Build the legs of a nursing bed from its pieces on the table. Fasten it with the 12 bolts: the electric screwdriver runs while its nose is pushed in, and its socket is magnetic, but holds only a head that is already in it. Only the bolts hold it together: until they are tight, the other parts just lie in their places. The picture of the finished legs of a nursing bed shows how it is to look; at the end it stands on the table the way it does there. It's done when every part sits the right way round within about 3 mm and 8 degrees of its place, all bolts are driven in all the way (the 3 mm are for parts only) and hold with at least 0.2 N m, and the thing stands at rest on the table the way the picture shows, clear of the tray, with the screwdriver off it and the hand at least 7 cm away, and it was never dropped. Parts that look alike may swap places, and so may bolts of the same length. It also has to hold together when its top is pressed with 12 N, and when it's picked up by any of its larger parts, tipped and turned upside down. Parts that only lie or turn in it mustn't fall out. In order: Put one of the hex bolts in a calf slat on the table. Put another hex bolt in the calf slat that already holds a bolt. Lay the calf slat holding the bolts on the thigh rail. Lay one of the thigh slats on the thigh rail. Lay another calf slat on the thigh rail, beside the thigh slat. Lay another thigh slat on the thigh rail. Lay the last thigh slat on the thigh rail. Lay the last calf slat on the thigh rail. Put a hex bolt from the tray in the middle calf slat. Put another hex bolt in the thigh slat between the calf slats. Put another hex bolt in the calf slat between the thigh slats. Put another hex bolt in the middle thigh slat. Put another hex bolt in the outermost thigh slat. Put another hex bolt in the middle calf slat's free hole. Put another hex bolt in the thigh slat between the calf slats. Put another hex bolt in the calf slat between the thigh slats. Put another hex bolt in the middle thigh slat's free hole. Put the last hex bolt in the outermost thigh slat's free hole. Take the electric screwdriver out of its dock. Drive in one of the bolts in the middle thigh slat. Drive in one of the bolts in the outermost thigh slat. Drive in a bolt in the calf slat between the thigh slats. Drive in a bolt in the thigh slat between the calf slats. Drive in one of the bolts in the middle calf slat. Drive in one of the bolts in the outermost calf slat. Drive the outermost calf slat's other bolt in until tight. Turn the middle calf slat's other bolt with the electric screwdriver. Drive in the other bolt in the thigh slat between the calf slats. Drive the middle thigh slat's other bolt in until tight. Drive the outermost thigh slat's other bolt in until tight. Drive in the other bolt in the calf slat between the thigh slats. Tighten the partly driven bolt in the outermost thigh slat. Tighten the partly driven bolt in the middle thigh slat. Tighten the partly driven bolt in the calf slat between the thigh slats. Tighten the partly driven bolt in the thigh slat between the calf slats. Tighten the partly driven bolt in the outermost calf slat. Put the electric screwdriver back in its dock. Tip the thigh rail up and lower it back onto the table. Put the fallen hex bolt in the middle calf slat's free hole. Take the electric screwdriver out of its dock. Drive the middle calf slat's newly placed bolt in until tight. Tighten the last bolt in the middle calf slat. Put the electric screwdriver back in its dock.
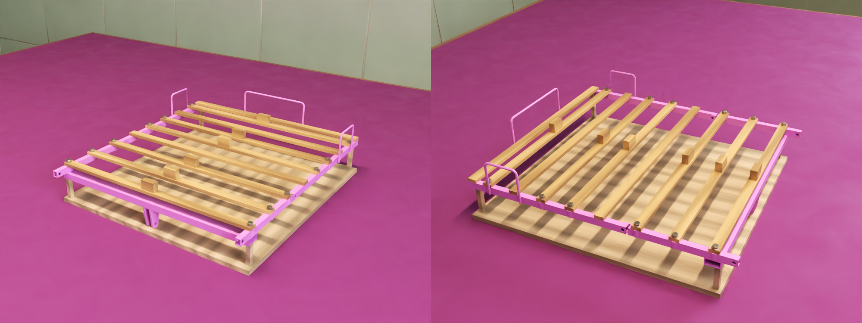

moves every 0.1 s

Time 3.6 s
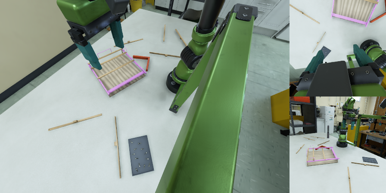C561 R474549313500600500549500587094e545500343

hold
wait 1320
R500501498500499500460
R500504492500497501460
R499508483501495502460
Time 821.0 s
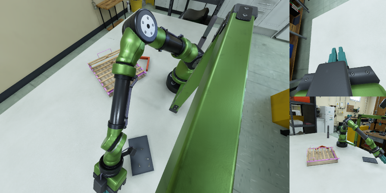C561 R470612214481564426415527545008e497535321

R505497493494511499500
R502495496496509500500e530483477
R500499500498508500500e511494493
R501501503499507500500e502498500
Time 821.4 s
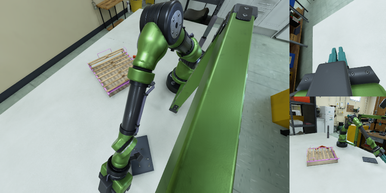C561 R471611212473560425420529552008e510527311

R502501503499507500500e500499502
R502501503499507500500e499500501
R502502502500506500500e500500500
R502502502499506500500e501500499
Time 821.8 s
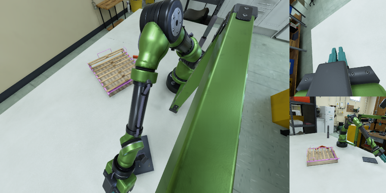C561 R472611213466559427426531560008e510527312

R503502502499507500500e501500498
R504502505500509500500e502499499
R506503510501512501500e503498499
R508503514501514502500e504497499
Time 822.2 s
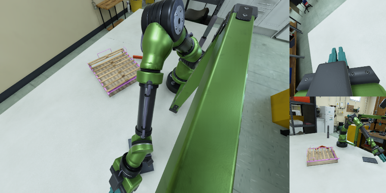C561 R474612215457558431433530568008e511526311

R509504516502514502500e503498499
R511505521504516503500e502499499
R515508531506519504500e502500498
R518510541509519506500e501502497
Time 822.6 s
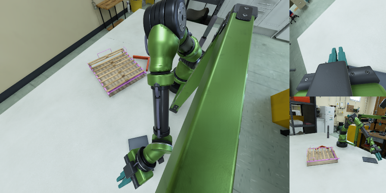C561 R480615227437559450453522585008e512526311

R520511547512517508500e498505496
R518513544513514508500e495510494
R514514535510510507500e492514492
R509514522507507504500e491516492
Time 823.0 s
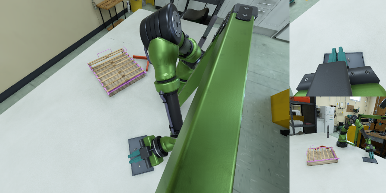C561 R487620244424558471467504594008e510529309

R504513510e491515494
R500509503501502501500
hold
R500501500500500500500
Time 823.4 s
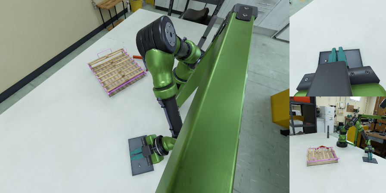C561 R487623245422558475470501595008e508533307

R500500500
hold
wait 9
R500501500e496504501
R499503501
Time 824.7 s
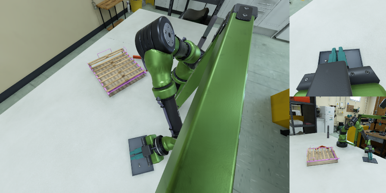C561 R487623245422558475470501595008e507534307

R499505501e492509500
R499507502501501501500e492512499
R499507501
R500505500e493510499
